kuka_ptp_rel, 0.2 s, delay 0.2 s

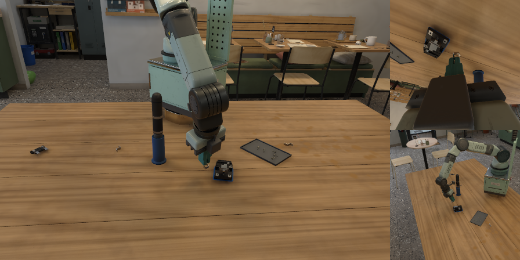R joints -32 65 26 82 -23 59 -11, 312 338 69, -28 -22 -93, 93 -29 -22, 2. Camera 868 742 508, -70 -56 -45, -63 77 3

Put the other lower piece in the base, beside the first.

PTP_REL {A1 0.43, A2 2.84, A3 -1.94, A4 -6.27, A5 5.44, A6 5.93, A7 8.16}
GRIP(0.0)
